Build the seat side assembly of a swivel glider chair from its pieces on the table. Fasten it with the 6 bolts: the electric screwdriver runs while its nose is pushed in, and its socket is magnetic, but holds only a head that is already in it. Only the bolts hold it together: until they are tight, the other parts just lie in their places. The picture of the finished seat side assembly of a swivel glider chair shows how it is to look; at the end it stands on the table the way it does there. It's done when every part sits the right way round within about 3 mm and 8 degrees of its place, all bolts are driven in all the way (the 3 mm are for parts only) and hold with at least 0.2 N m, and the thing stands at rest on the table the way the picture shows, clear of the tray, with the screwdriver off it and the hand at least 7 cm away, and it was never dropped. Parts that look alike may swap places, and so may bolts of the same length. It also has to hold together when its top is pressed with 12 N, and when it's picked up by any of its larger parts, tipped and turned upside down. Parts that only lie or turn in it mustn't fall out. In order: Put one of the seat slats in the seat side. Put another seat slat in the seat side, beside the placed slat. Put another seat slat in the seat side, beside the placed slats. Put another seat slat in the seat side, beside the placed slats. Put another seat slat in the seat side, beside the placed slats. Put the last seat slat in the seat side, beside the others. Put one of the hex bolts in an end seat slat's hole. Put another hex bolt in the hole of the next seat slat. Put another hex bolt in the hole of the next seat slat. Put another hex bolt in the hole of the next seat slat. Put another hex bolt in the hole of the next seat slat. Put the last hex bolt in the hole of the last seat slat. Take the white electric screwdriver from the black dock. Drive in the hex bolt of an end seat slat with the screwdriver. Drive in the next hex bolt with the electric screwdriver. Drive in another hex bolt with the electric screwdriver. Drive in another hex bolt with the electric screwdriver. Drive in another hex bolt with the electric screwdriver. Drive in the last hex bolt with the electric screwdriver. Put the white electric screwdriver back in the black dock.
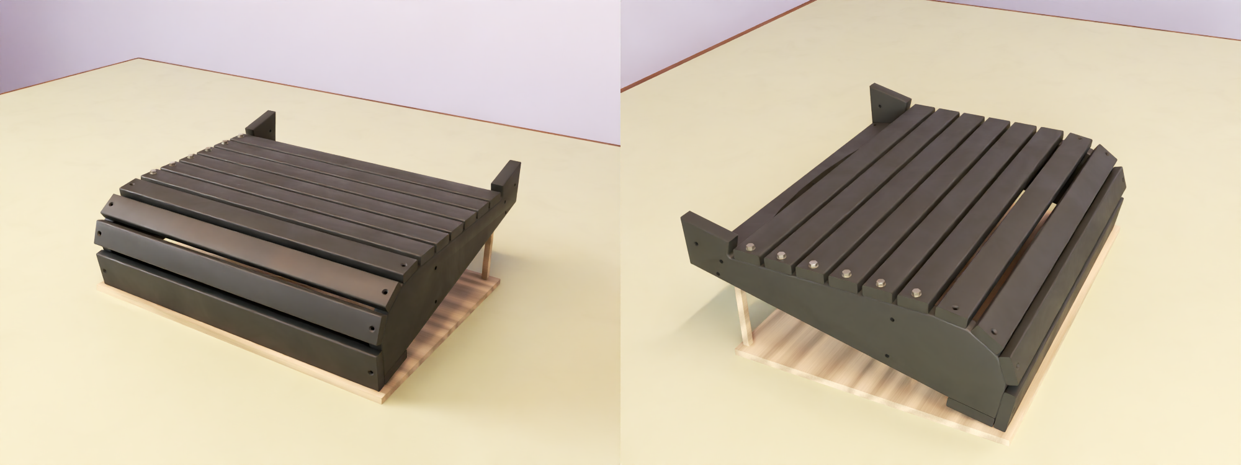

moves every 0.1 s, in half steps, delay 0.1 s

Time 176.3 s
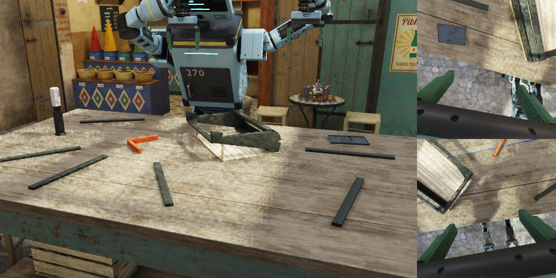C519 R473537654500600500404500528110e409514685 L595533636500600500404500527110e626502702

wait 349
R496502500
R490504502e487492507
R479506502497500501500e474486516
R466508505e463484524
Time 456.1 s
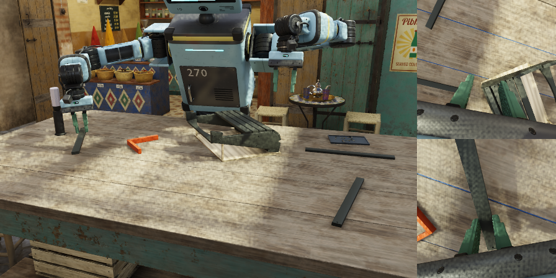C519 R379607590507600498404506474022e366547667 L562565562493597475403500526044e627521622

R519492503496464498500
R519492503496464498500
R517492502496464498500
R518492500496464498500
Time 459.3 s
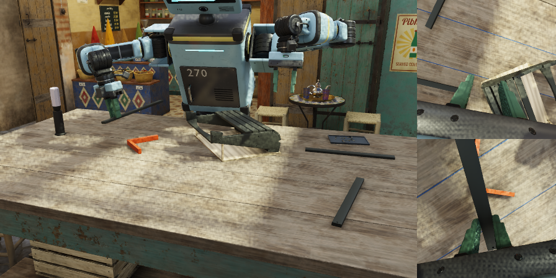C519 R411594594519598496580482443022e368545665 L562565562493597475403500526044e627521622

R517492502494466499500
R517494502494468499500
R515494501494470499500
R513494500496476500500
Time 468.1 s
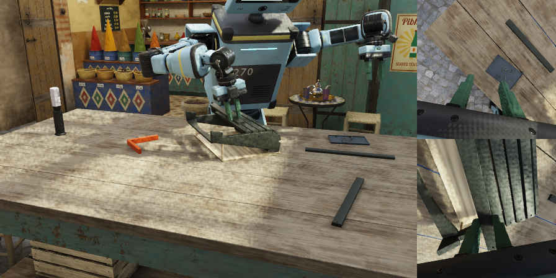C519 R522591576521598507592478531022e445546612 L664565620506597475403500475044e691521704

R498524513
R499528511501498498500
R499526506
R499520502
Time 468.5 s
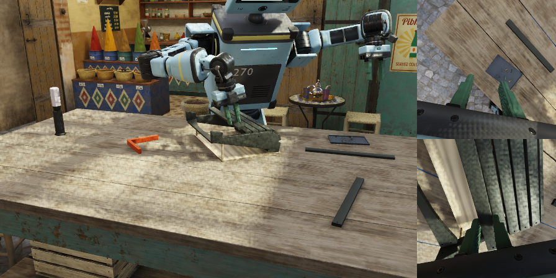C519 R522596579521597508592477532022e444548613 L664565620506597475403500475044e691521704

R500514500
hold
hold
hold
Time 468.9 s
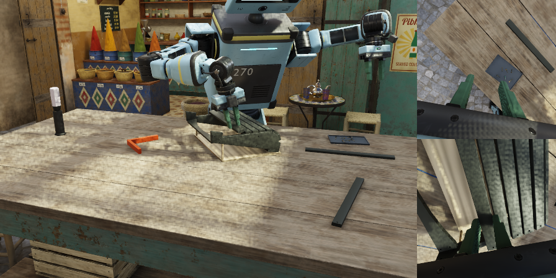C519 R522599579521597508592477532022e444550614 L664565620506597475403500475044e691521704

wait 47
R500502500499498502500
R500504500
R500504500
R500506500
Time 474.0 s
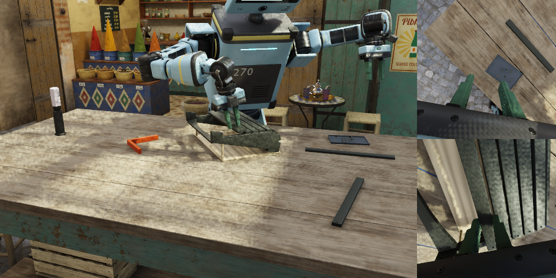C519 R522600579521598508592478533022e444550613 L664565620506597475403500475044e691521704

hold
R500502500500500500514
R500502500500500500506
hold
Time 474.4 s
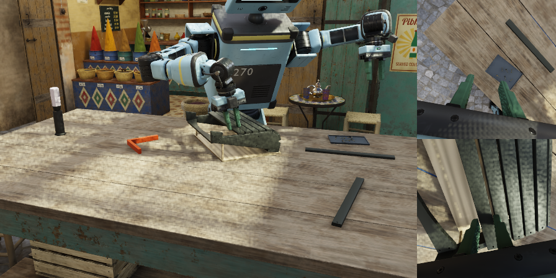C519 R522601579521598508592478533030e444550613 L664565620506597475403500475044e691521704

R500500500
R500498500
R500496500
R500490500
R500482500501500503500
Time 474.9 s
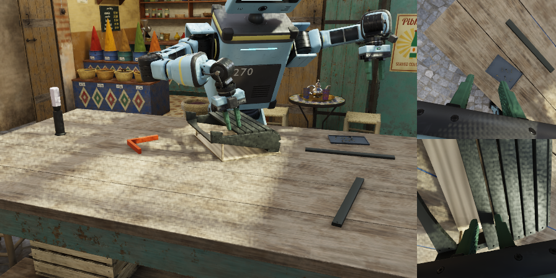C519 R522601579521598508592478533028e444550613 L664565620506597475403500475044e691521704

R499476502504498505516
R499472502509498509500
R497470501513498514500
R495474504519498519500
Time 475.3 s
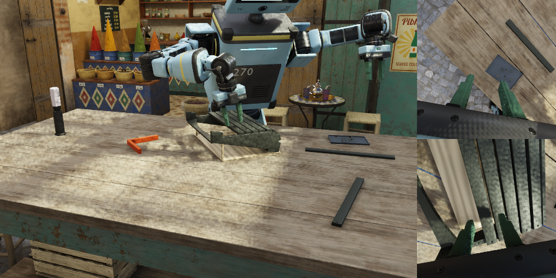C519 R522595579517598511592480533044e446548612 L664565620506597475403500475044e691521704

R493480505522498523500
R493480505523496525500e549476475
R495480506523496525500e550466476
R495480506522498523500e546466481
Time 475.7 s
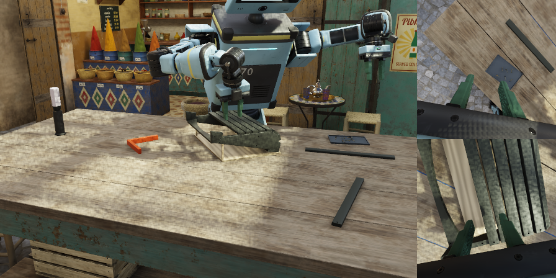C519 R520590580501596527594490533044e456544607 L664565620506597475403500475044e691521704

R495484504519498521500e539470486
R496490503512498513500
R497494501507498508500e515484497
R497496501
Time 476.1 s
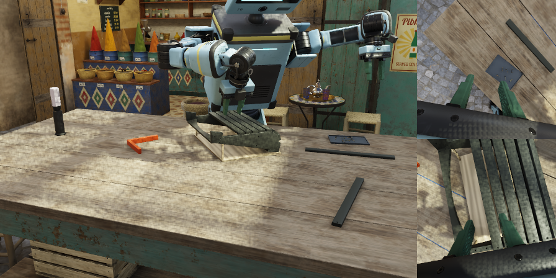C519 R520587581487591540594499534044e464538604 L664565620506597475403500475044e691522704

hold
hold
hold
hold
hold
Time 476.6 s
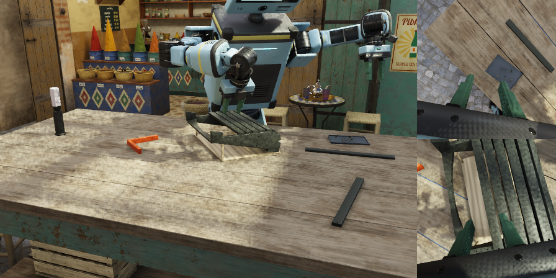C519 R519587581485590541594500534044e465536603 L664565620506597475403500475044e691521704

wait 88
R499500497500502500500
R498500495497504501500e497492501
R495502488495506502493e497482501
R491502482494512504500e496476503
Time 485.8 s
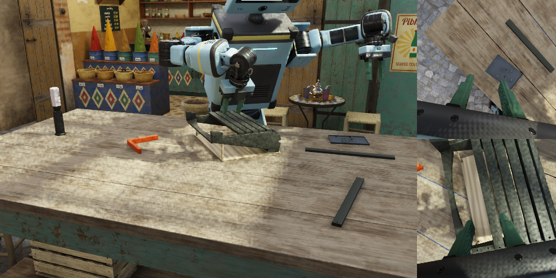C519 R519587581485590540595501532044e465536603 L664565620506597475403500475044e691521704

R485504472491518504500
R481510463488522505500
R476512459486526506500e492494503
R473510452484528505500
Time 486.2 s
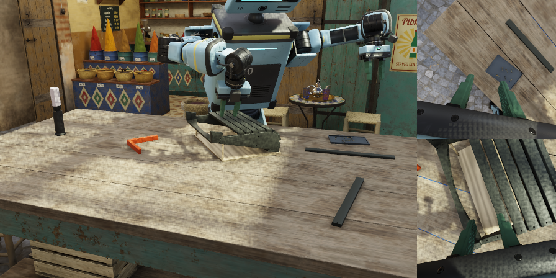C519 R515588574487593536598507518037e464533604 L664565620506597475403500475044e691521704

R472510450484530505500
R473514448484532505500
R474514446484532505500
R473514448484532505500
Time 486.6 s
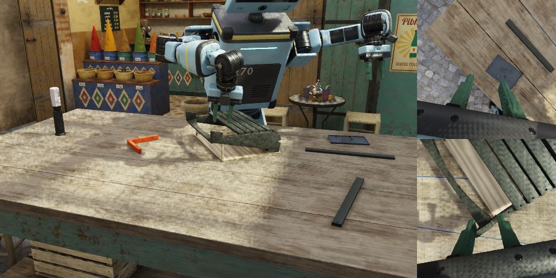C519 R509591563491596526599511493037e462532604 L664565620506597475403500475044e691521704

R475514449485532503500
R473514448484532501500
R473514448484534501500
R473514448486534502500
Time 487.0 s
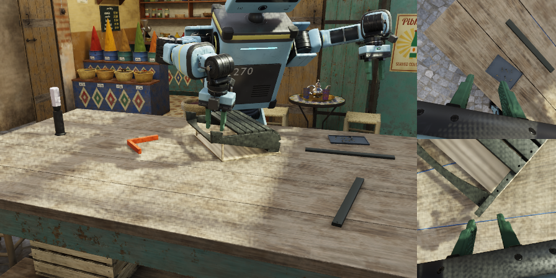C519 R503594551495598517594511467037e462534604 L664565620506597475403500475044e691521704

R475516449486532502500
R475516449485532499500
R477514452486530497500
R477516457487528498500
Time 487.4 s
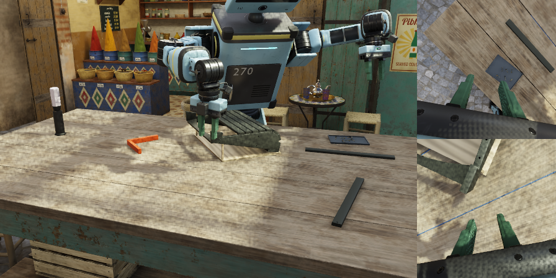C519 R498597541497600509584507446037e463536604 L664565620506597475403500475044e691521704

R481514463489526499500
R484510469492520498500
R489506477494514499500
R494506486496508500500
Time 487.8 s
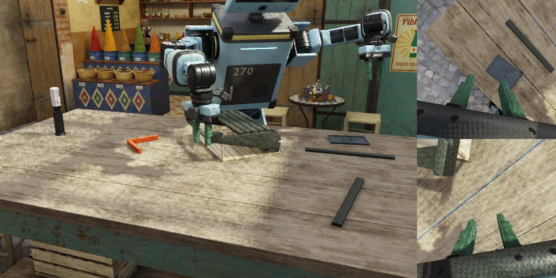C519 R493600532500600501571501430037e466538603 L664565620506597475403500475044e691521704

R496504494497504501500
hold
R498500499
hold
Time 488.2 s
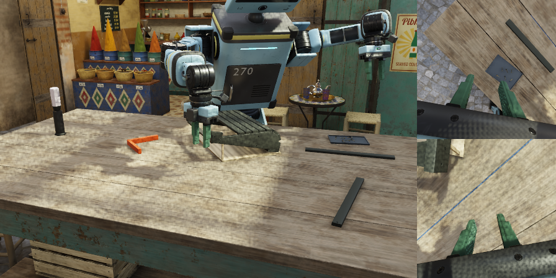C519 R493600531500600499569500428037e467539603 L664565620506597475403500475044e691521704

hold
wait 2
B502503502
B506510506
B511517511
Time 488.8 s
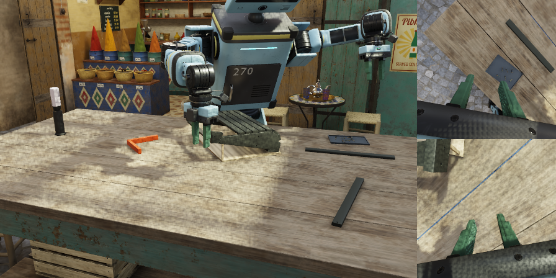C519 R493600531500600499570500428037e467539603 L664565620506597475403500475044e691521704

B515523515
B517528518
B519532519
B519533520
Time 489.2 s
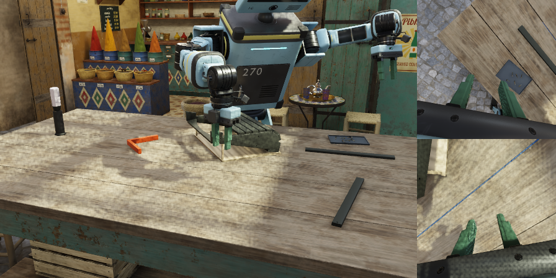C519 R512600525500600499573500431037e483539596 L679565622507597476404500471044e703521707

B519532520
B518529519
B515524516
B512519512
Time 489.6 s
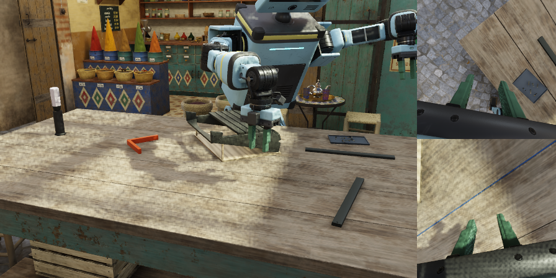C519 R540600519500600499577500436037e506539588 L701565626509597476406500465044e719521712

B507512507
B503506503
B503504503
B508509508
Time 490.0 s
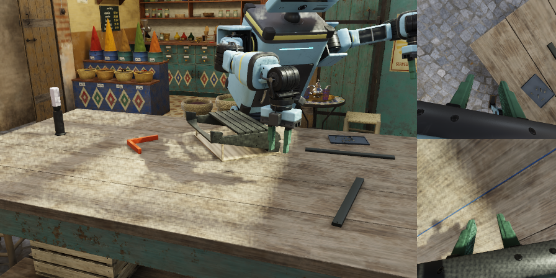C519 R552600517499600499578500438037e517539585 L710565628509597476407499463044e725521714

B515518513
B521525518
B525530521
B526532522
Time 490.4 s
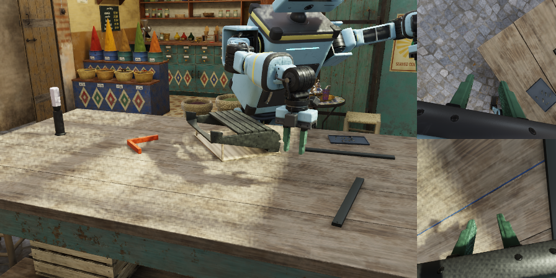C519 R567600513500600499581500441037e529539580 L720565630510597477409500459044e734521717

B526532522
B524530521
B521526519
B516519514
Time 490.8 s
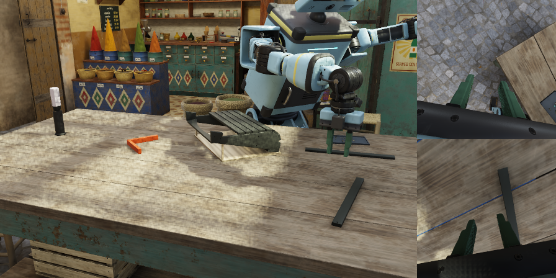C519 R597600508500600499584500446037e555539572 L743565634512597477412500453044e750521722

B510512509
hold
hold
hold
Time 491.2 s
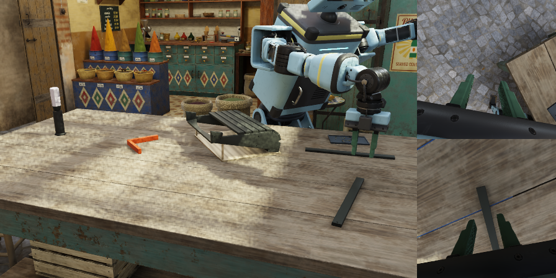C519 R611600506499600499586500449037e567539569 L753565637512597478413499451044e757521725

hold
hold
hold
hold
